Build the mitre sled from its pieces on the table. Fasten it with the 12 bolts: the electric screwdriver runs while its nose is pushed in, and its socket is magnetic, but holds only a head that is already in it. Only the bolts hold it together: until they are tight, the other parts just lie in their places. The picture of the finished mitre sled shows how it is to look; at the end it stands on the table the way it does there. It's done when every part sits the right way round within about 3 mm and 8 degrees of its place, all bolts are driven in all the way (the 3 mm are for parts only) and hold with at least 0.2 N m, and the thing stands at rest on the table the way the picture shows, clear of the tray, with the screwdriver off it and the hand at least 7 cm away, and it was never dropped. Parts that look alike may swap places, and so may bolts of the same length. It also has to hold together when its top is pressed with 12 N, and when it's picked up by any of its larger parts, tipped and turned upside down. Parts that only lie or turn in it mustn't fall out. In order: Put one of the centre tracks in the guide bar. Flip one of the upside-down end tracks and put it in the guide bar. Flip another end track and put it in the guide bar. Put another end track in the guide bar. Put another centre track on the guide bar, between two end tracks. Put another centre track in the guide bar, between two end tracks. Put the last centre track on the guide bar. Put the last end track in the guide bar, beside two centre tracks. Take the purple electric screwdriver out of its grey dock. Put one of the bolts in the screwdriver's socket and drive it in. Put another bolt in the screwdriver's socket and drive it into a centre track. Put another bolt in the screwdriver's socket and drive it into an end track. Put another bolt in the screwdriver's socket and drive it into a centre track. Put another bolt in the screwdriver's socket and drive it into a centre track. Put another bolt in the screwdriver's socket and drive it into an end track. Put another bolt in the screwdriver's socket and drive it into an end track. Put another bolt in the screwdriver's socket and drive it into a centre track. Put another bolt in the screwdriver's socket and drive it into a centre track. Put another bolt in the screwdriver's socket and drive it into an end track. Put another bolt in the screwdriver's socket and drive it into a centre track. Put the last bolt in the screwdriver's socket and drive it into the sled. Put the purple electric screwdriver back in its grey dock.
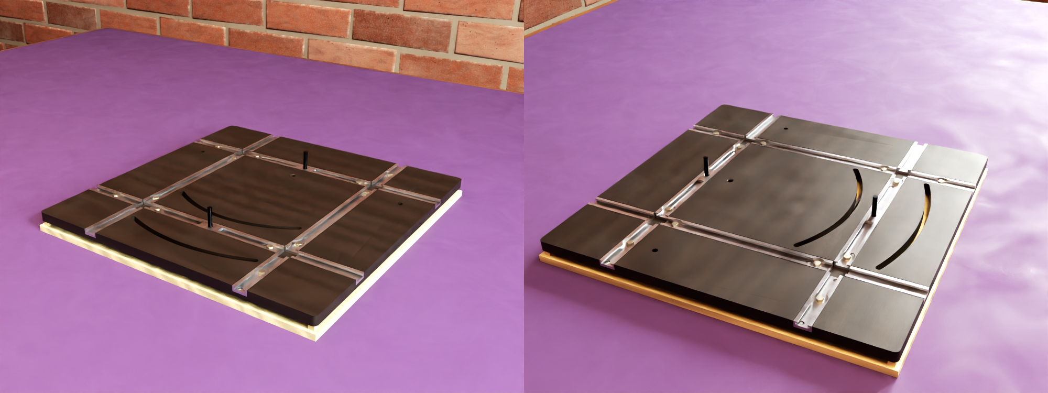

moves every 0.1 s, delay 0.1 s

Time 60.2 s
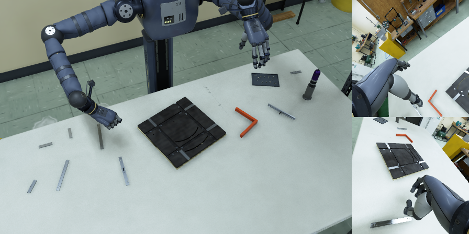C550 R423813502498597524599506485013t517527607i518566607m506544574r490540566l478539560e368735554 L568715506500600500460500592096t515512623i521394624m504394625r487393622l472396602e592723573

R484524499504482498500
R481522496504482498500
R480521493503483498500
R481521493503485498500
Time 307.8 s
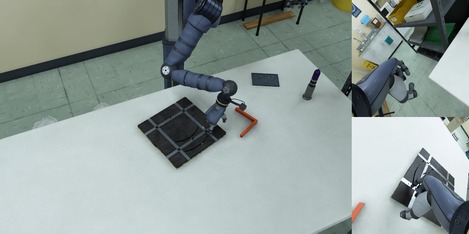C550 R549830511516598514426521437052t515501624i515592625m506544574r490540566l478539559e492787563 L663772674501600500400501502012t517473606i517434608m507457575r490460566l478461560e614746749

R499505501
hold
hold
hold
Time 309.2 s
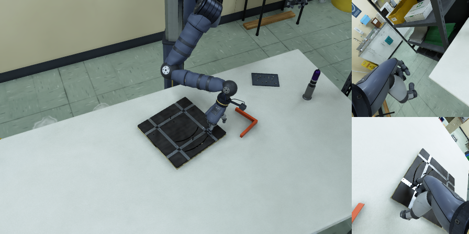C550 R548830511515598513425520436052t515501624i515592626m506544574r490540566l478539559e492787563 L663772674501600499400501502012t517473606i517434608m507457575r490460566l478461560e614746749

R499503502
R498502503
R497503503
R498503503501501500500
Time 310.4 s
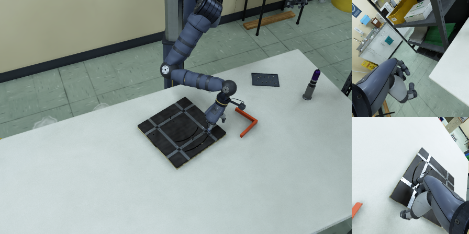C550 R548831512515598512425520437053t515501624i515593624m506544574r490540566l478539559e491787564 L663772674501600500400501502012t517473606i517434608m507457575r490460566l478461560e614746749

hold
R500504501i500499501
hold
Ri500498500
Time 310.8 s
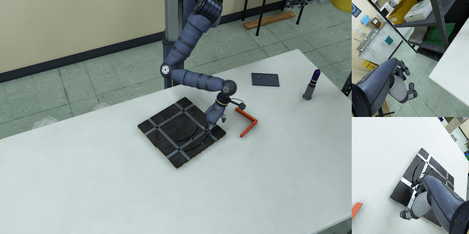C550 R548831512515598512425519437052t515501624i515593625m506544574r490540566l478539559e491787564 L663772674501600499400501502012t517473606i517434608m507457575r490460566l478461560e614746749

hold
R500503501
R500501502
R500499502i500498501
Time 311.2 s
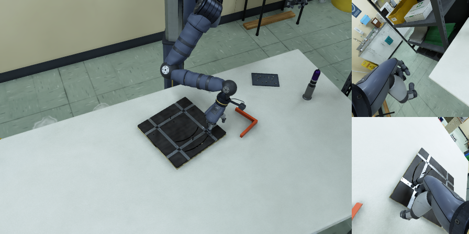C550 R548831512515598513425519437052t515501624i515593625m506544574r490540566l478539559e491787564 L663772674501600500400501502012t517473606i517434608m507457575r490460566l478461560e614746749

R500495502
R501492502i500500501
R504494504i500501500
R506497505
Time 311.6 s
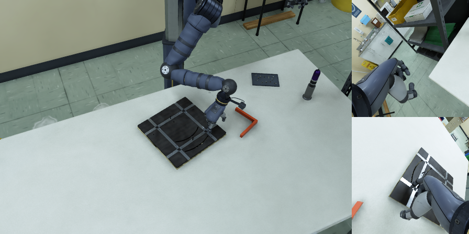C550 R548828513516598513425521437052t515501624i515592626m506544574r490540566l478539559e492787564 L663772674501600500400501502012t517473606i517434608m507457575r490460566l478461560e614746749

R507500505
R505503504
R502504502
R500503500
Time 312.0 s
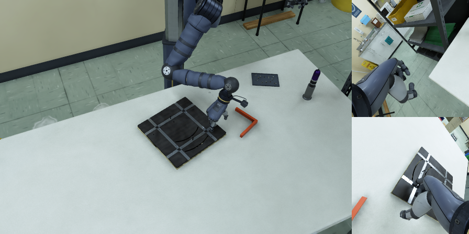C550 R550829515516598514425521437052t515501624i515592626m506544574r490540566l478539559e493788564 L663772674501600500400501502012t517473606i517434608m507457575r490460566l478461560e614746749

R499502499
R498501499
R497501498
R497500498
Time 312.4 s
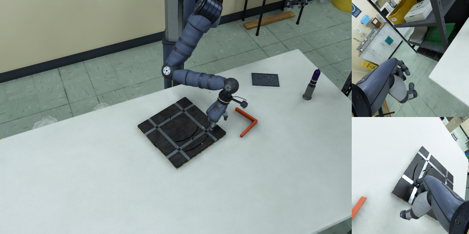C550 R550830514516598514425521437052t515501624i515592626m506544574r490540566l478539559e493788565 L663772674501600500400501502012t517473606i517434608m507457575r490460566l478461560e614746749

R497501498
R498501498
R498501498
R498501498
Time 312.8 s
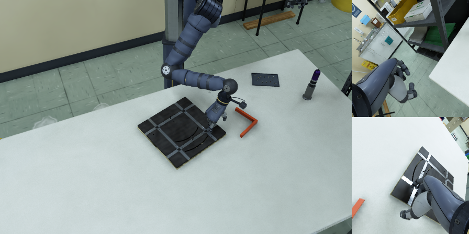C550 R549830513516598514425521437052t515501624i515592626m506544574r490540566l478539559e492787565 L663772674501600500400501502012t517473606i517434608m507457575r490460566l478461560e614746749

R498502499
R498503499i500501499
R498503498i500502499
R499503498
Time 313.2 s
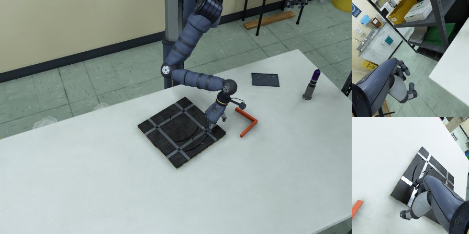C550 R548831513516598513425521437051t515501624i515590626m506544574r490540566l478539559e492787565 L663772674501600500400501502012t517473606i517433608m507457575r490460566l478461560e614746749

R499503499e498497498
R499503499i500504500
Ri500502500l501500500
hold
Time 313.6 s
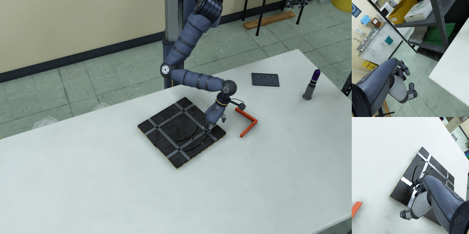C550 R548831512515598513425520437053t515501624i515593625m506544574r490540566l478539559e491786564 L663772674501600500400501502012t517473606i517433608m507457575r490460566l478461560e614746749

Ri500499500
hold
hold
hold
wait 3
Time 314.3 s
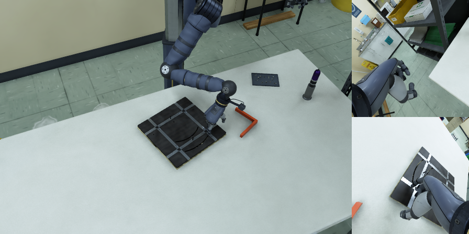C550 R548831512515598513425520437052t515501624i515593625m506544574r490540566l479539559e491786564 L663772674501600500400501502012t517473606i517433608m507457575r490460566l478461560e614746749

hold
hold
hold
hold
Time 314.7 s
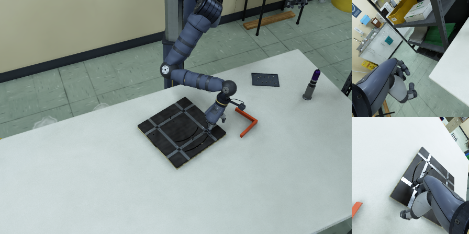C550 R548831512515598513425520437052t515501624i515593625m506544574r490540566l479539559e491786564 L663772674501600500400501502012t517473606i517433608m507457575r490460566l478461560e614746749

hold
hold
R500501500
hold
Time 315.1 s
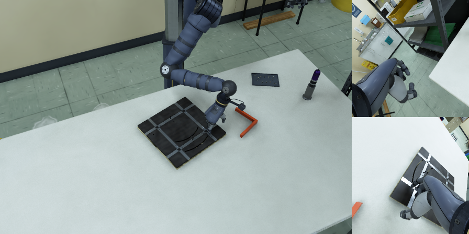C550 R548831512515598513425520437052t515501624i515593625m506544574r490540566l479539559e491786564 L663772674501600500400501502012t517473606i517433608m507457575r490460566l478461560e614746749

hold
hold
hold
hold
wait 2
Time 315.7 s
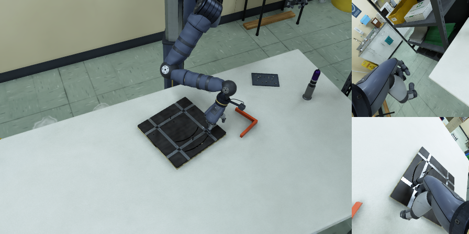C550 R548831512515598513425520437052t515501624i515593625m506544574r490540566l479539559e491786564 L663772674501600500400501502012t517473606i517433608m507457575r490460566l478461560e614746749

hold
hold
hold
hold
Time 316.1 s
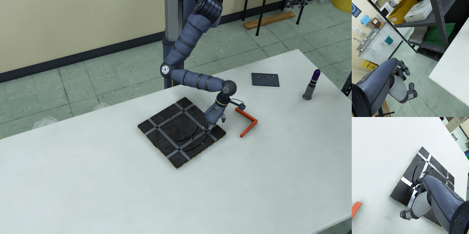C550 R548831512515598513425520437052t515501624i515593625m506544574r490540566l479539559e491786564 L663772674501600500400501502012t517473606i517433608m507457575r490460566l478461560e614746749

hold
hold
hold
hold
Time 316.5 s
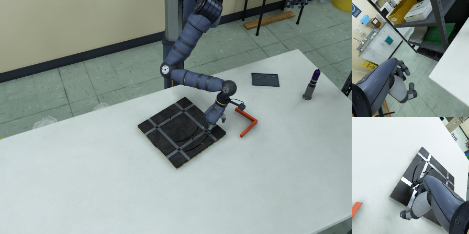C550 R548831512515598513425520437052t515501624i515593625m506544574r490540566l479539559e491786564 L663772674501600500400501502012t517473606i517433608m507457575r490460566l478461560e614746749

hold
hold
hold
hold
hold
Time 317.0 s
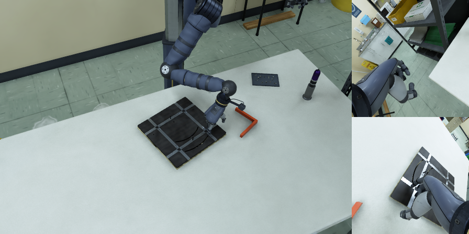C550 R548831512515598513425520437052t515501624i515593625m506544574r490540566l479539559e491786564 L663772674501600500400501502012t517473606i517433608m507457575r490460566l478461560e614746749

hold
hold
hold
hold
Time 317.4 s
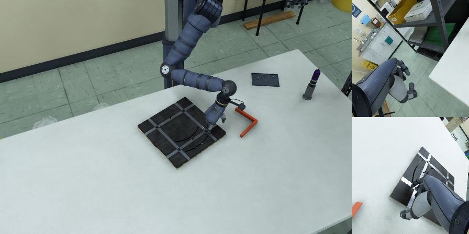C550 R548831512515598513425520437052t515501624i515593625m506544574r490540566l479539559e491786564 L663772674501600500400501502012t517473606i517433608m507457575r490460566l478461560e614746749

hold
hold
hold
hold
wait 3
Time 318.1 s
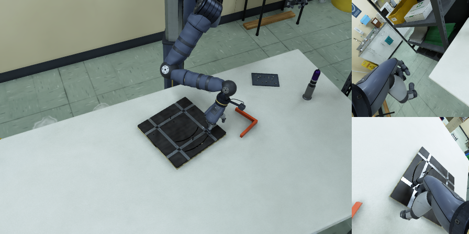C550 R548831512515598513425520437052t515501624i515593625m506544574r490540566l479539559e491786564 L663772674501600500400501502012t517473606i517433608m507457575r490460566l478461560e614746749

hold
hold
hold
hold
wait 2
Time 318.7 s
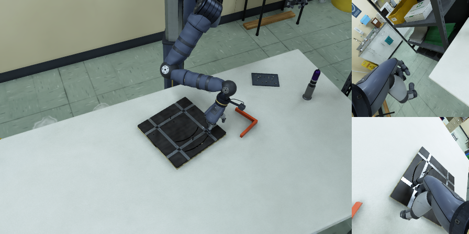C550 R548831512515598513425520437052t515501624i515593625m506544574r490540566l479539559e491786564 L663772674501600500400501502012t517473606i517433608m507457575r490460566l478461560e614746749

hold
hold
hold
hold
hold
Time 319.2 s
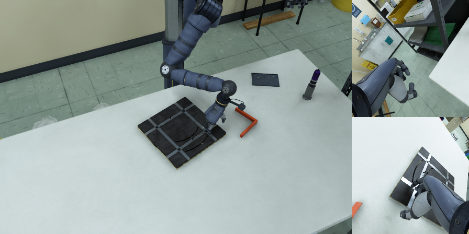C550 R548831512515598513425520437052t515501624i515593625m506544574r490540566l479539559e491786564 L663772674501600500400501502012t517473606i517433608m507457575r490460566l478461560e614746749

hold
hold
hold
hold
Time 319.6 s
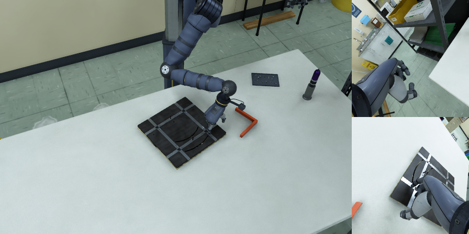C550 R548831512515598513425520437052t515501624i515593625m506544574r490540566l479539559e491786564 L663772674501600500400501502012t517473606i517433608m507457575r490460566l478461560e614746749

hold
hold
hold
hold
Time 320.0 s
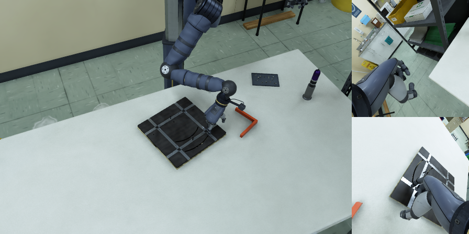C550 R548831512515598513425520437052t515501624i515593625m506544574r490540566l479539559e491786564 L663772674501600500400501502012t517473606i517433608m507457575r490460566l478461560e614746749

hold
hold
hold
hold
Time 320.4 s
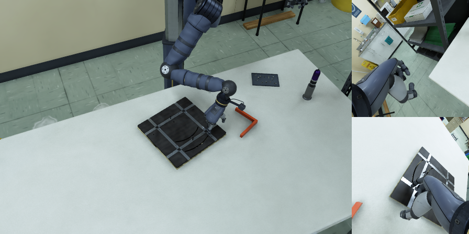C550 R548831512515598513425520437052t515501624i515593625m506544574r490540566l479539559e491786564 L663772674501600500400501502012t517473606i517433608m507457575r490460566l478461560e614746749

hold
hold
hold
hold
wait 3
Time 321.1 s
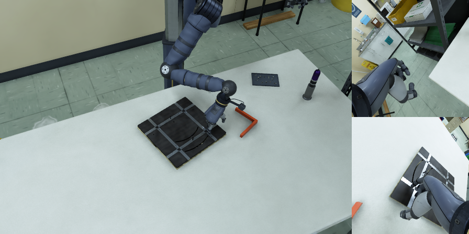C550 R548831512515598513425520437052t515501624i515593625m506544574r490540566l479539559e491786564 L663772674501600500400501502012t517473606i517433608m507457575r490460566l478461560e614746749

R500500500
R499497500
R500490500500499499500
R503479500500497498500
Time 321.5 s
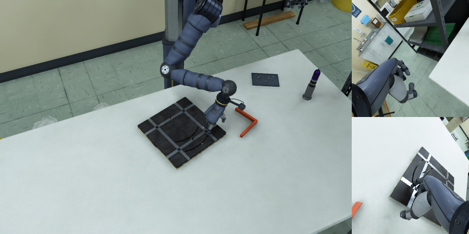C550 R547830512516598514425521437052t515501624i515593625m506544574r490540566l479539559e491786564 L663772674501600500400501502012t517473606i517433608m507457575r490460566l478461560e614746749

R508469501499493496500
R513462502498489494500
R518464503497486492500e496493492
R521472504497486490500
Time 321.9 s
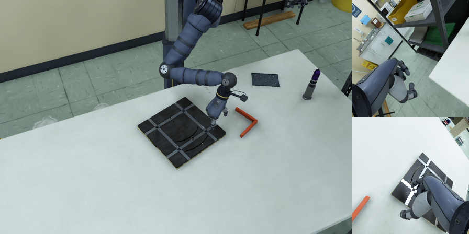C550 R552816513521597514435524428052t515501624i515592625m506544574r490540566l479539559e489784561 L663772674501600500400501502012t517473606i517433608m507457575r490460566l478461560e614746749

R525484506497486489500
R528493507496487488500
R530499508496488487500
R530501509496489486500e498504512
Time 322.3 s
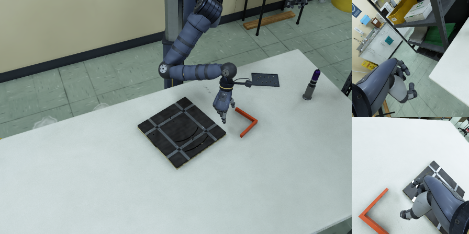C550 R564810516534593514456529415052t515501624i515592625m506544574r490540566l479539559e489785564 L663772674501600500400501502012t517473606i517433608m507457575r490460566l478461560e614746749

R530502509496489486500
R531502509495490485500
R534502510495490484500
R537502511496491484500
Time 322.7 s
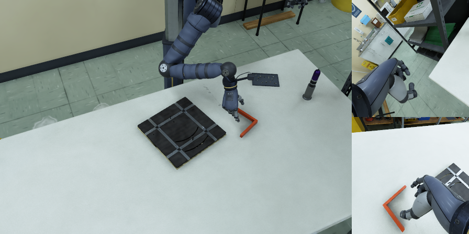C550 R578811520551585515477531408052t515501624i515592625m506544574r490540566l479539559e490788569 L663772674501600500400501502012t517473606i517433608m507457575r490460566l478461560e614746749

R538502511496492484500e507509513
R537502511496492483500
R537502512496493483500
R539501512497493483500
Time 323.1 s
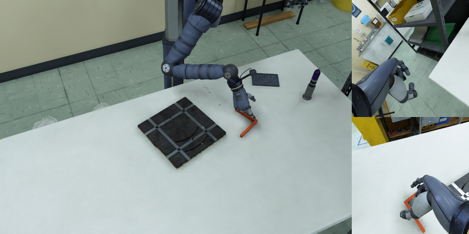C550 R595811525567572518496528404052t515501624i515592625m506544574r490540566l479539559e494792575 L663772674501600500400501502012t517473606i517433608m507457575r490460566l478461560e614746749

R542501513497493483500e513509507
R543501514497493483500e510505497
R543501514497494483500e513506496
R543500513497494482500
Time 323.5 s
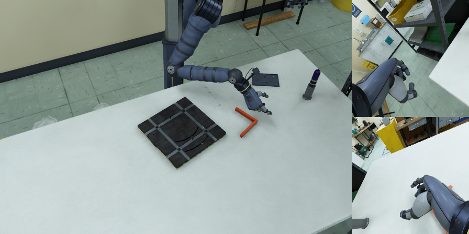C550 R614810531581554524513523404052t515501624i515592625m506544574r490540566l479539559e500795575 L663772674501600500400501502012t517473606i517433608m507457575r490460566l478461560e614746749

R545495514498493482500
R546490515498493482500
R545486515498493483500
R544486515498493484500
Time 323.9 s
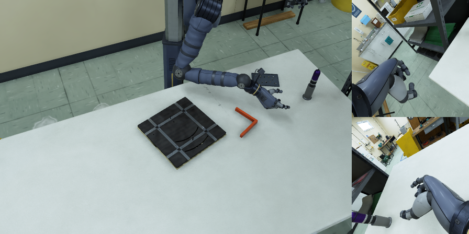C550 R634806538590532531528514405052t515501624i515592625m506544574r490540566l479539559e511799575 L663772674501600500400501502012t517473606i517433608m507457575r490460566l478461560e614746749

R543485516498492484500
R543484517498491484500
R542484517498490484500
R541485517499490485500
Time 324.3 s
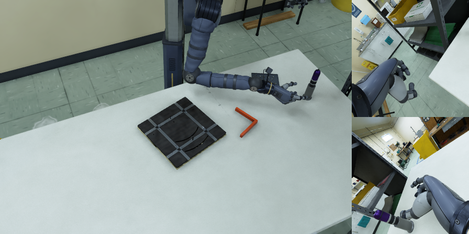C550 R653799546590511542542503409052t515501624i515592625m506544574r490540566l479539559e524800567 L663772674501600500400501502012t517473606i517433608m507457575r490460566l478461560e614746749

R538488518499489487500
R535491519498487488500
R529495518498486490500
R522499516498485493500
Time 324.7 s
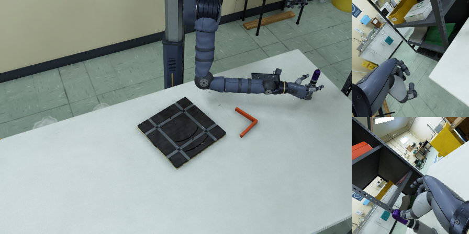C550 R668793555582495557557491418052t515501624i515592625m506544574r490540566l479539559e538793551 L663772674501600500400501502012t517473606i517433608m507457575r490460566l478461560e614746749

R513503512498487496500
R506504507499491498500
R502503505500495499500
R500501502499498500500
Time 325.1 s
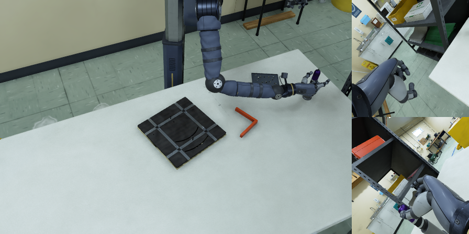C550 R673794560571491570569486429052t515501624i515592625m506544574r490540566l479539559e546786542 L663772674501600500400501502012t517473606i517433608m507457575r490460566l478461560e614746749

hold
hold
hold
Rt503502501i501502500
Rt520513502i504517496m499500514r500499505l500500501
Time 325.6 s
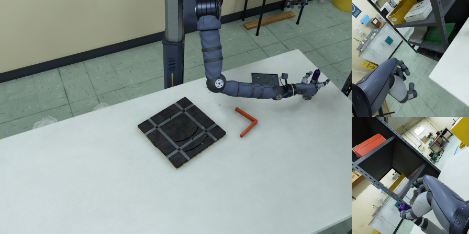C550 R673794560570492571569485429052t515501624i515593625m506544574r490540566l479539559e546786542 L663772674501600500400501502012t517473606i517433608m507457575r490460566l478461560e614746749

Rt547539493i509532488m498523543r498506531l500499512
Rt552566474i514543477m498573548r494544554l491520540
Rt534571463i514535475m500611508r485596532l478561539
Ri511522480m501591480r487598500l471584508
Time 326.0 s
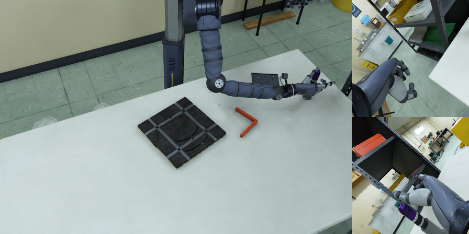C550 R673794560570492571569485429049t573560605i529637604m504611627r481580621l472557599e546786542 L663772674501600500400501502012t517473606i517433608m507457575r490460566l478461560e614746749

Rt499526482r496561479l477565484
Rt496510493i503505493m501511488r500523480l492530479
Rt496505498r501509490l499508491
Rt497502499
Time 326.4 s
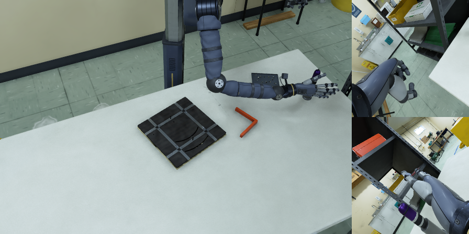C550 R673794560570492571569485429049t570587587i534644596m506657598r477646596l451623583e546786542 L663772674501600500400501502012t517473606i517433608m507457575r490460566l478461560e614746749

hold
R500500502
R501501506
R502503512
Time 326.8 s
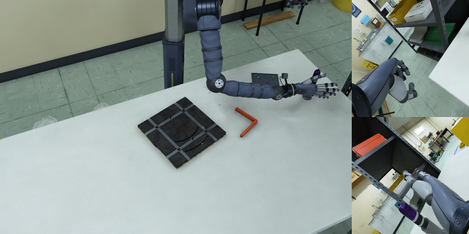C550 R673794561570492571569485429048t568587587i534644596m506657598r477648593l451624582e546787543 L663772674501600500400501502012t517473606i517433608m507457575r490460566l478461560e614746749

R503505520
R504506526501500500500
R505506528
R505505527
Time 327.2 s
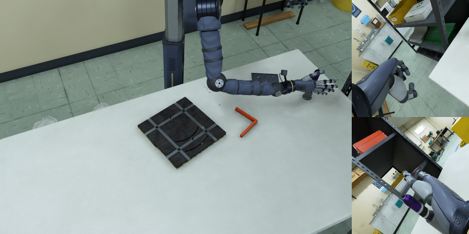C550 R675797571570491571569486429048t569587587i534644596m506657598r477648593l451624582e547791550 L663772674501600500400501502012t517473606i517433608m507457575r490460566l478461560e614746749

R504504523
R503503517
R503501513
R503500510
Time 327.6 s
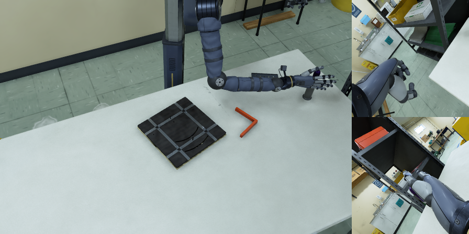C550 R676798580570491570569486429048t569587587i534644596m506657598r477648593l451624582e549795556 L663772674501600500400501502012t517473606i517433608m507457575r490460566l478461560e614746749

R502500509
R502500508
R501500506
R500500503
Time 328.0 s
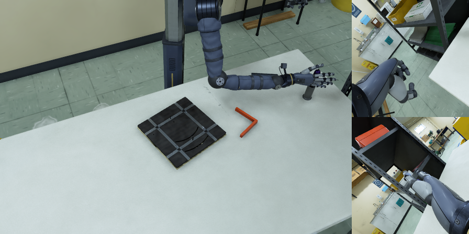C550 R677798583570491571569486429048t569587587i534644596m506657598r477648593l451624582e549796559 L663772674501600500400501502012t517473606i517433608m507457575r490460566l478461560e614746749

hold
R500500500
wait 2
Ri500501498
Rt500502499i497489510m500493507r500498502
R500500500t498505496i492464517m499471520r503483514l503494507
